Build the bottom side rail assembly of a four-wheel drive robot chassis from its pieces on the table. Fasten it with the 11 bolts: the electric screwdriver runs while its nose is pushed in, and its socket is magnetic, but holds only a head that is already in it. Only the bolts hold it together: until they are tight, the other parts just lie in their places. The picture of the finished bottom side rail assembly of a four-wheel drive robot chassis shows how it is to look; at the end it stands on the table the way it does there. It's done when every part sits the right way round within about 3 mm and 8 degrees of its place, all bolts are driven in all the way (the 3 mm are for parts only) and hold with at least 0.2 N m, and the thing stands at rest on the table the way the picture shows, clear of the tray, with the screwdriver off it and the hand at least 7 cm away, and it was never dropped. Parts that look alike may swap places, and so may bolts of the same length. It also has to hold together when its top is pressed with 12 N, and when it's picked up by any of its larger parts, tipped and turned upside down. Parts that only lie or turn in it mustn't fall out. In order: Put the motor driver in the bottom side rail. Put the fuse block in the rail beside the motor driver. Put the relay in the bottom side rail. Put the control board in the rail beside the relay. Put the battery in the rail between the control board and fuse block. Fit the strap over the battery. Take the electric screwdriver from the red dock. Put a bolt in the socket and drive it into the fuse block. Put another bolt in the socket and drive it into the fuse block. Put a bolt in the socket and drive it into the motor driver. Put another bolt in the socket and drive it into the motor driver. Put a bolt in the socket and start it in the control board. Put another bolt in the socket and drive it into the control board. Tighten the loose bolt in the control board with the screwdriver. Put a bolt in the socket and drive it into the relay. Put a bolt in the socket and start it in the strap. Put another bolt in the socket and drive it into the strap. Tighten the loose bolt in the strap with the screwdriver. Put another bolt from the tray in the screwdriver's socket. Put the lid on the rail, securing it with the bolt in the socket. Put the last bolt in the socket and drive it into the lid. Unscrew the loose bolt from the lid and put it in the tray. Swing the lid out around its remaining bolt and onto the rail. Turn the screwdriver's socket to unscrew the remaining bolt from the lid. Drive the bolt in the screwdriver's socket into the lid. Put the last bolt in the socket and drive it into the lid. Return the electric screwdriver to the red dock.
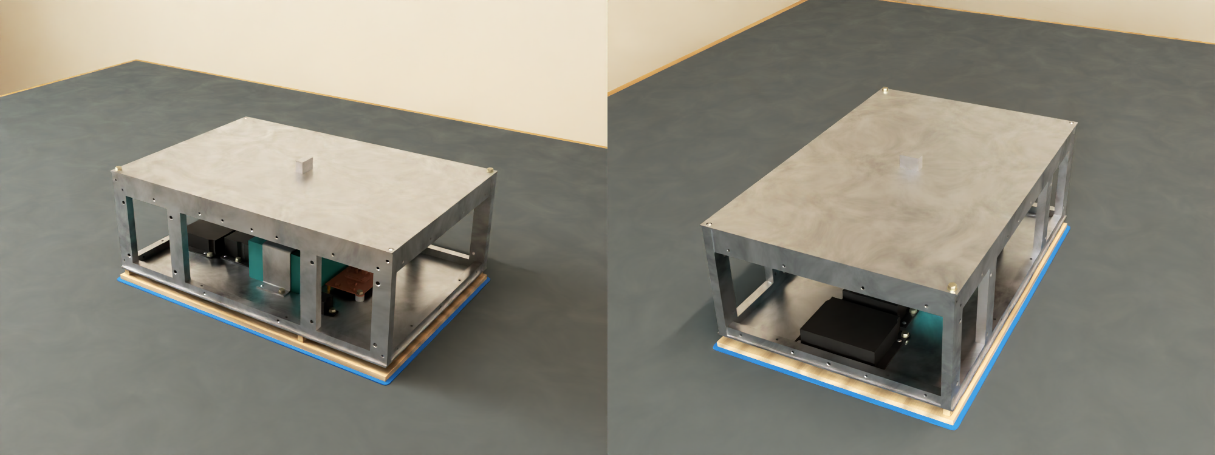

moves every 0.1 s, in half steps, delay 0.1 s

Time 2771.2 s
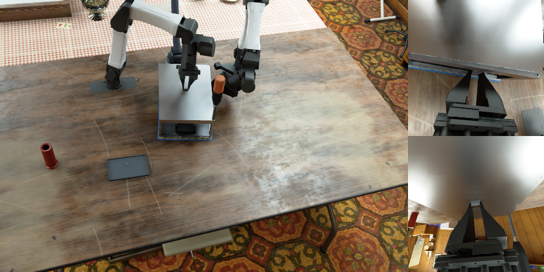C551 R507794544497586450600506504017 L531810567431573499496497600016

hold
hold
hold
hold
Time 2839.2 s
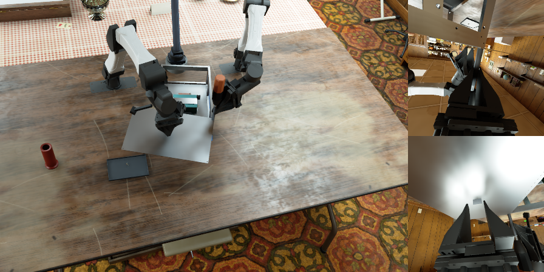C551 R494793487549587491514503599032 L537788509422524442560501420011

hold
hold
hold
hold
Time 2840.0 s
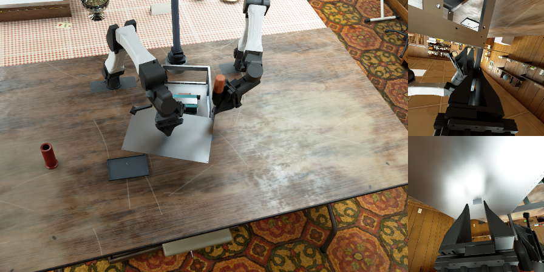C551 R494793487548587491514503599032 L537788509422524442560501420011

hold
hold
hold
hold
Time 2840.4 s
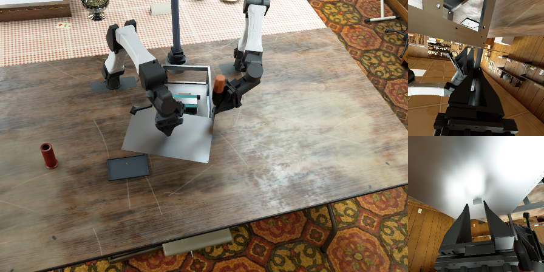C551 R494793487548587491514503599032 L537788509422524442560501420011

hold
hold
hold
hold
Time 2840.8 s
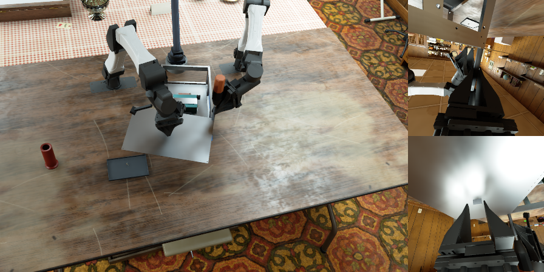C551 R494793487548587491514503599032 L537788509422524442560501420011

hold
hold
hold
hold
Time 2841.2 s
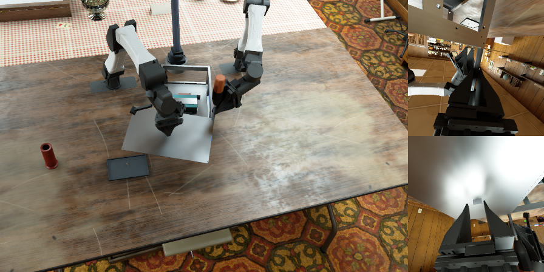C551 R494793487548587491514503599032 L537788509422524442560501420011

hold
hold
hold
hold
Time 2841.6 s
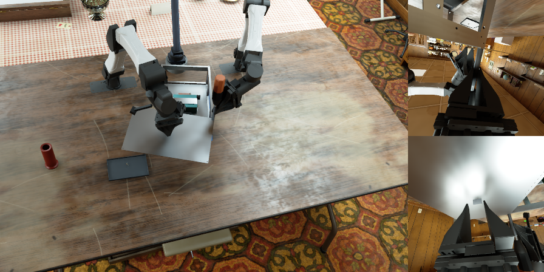C551 R494793487548587491514503599032 L537788509422524442560501420011

hold
hold
R496498498
R496492498
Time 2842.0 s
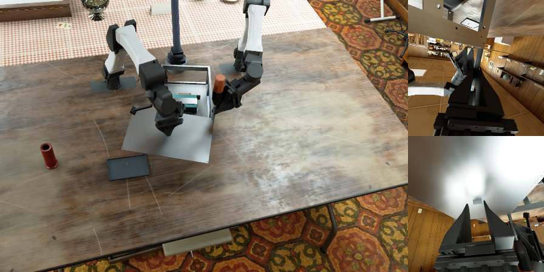C551 R494793487548587490514503599032 L537788509422524442560501420011

R496486498
R493474501499506502500
R491464504498512504500
R487460507497522505500
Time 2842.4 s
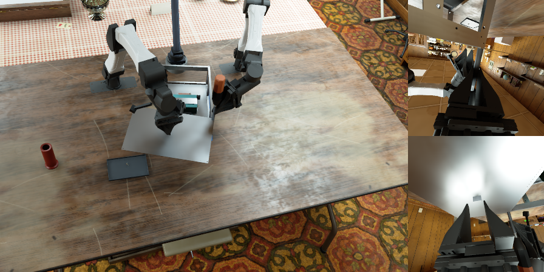C551 R494791487548587490515503599032 L537788509422524442560501420011

R485460508497528505500
R485466512496534507500
R487472513496538507500
R489480512496540507500
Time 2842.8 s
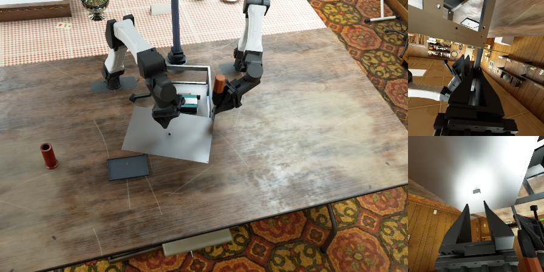C551 R491784489543588480532505595032 L537788509422524442560501420011

R493486510495540506500
R494492508493540505500
R496494507491540504500
R497496505492540503500
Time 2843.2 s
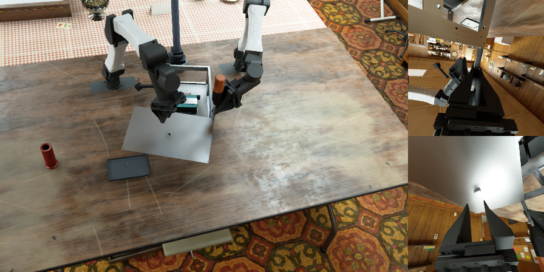C551 R490781491532589468555510583032 L537788509422524442560501420011

R497496505490540502497
R497498505488540501496
R500498504487540498500
R501500503487540498500
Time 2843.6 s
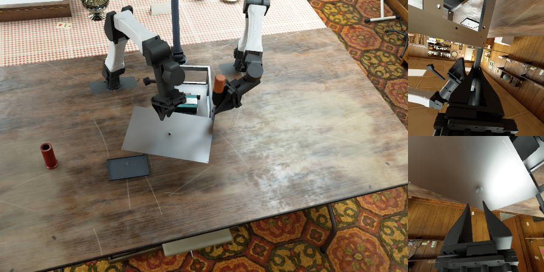C551 R489780493522588458572514568028 L537788509422524442560501420011

R502500501486540497500
R500502500487538495500
R501502498485538495497
R503504499484538492496
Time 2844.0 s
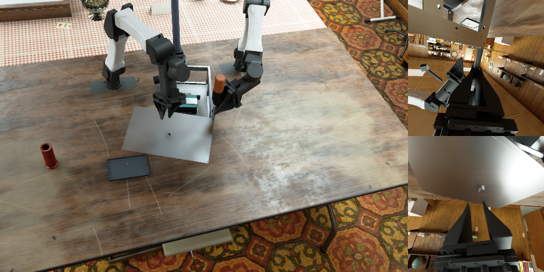C551 R490781494510583445589517543028 L537788509422524442560501420011

R504504497482538491497
R504506496482536491500
R505508494483536489500
R507514490482536487500
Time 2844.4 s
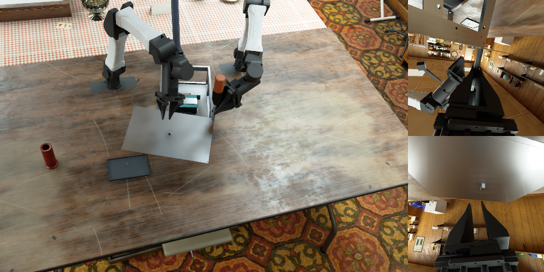C551 R490782493499577436597516518022 L537788509422524442560501420011

R509518487482534487500
R511522483485530486500
R510522480488526487500
R509522482494520490500
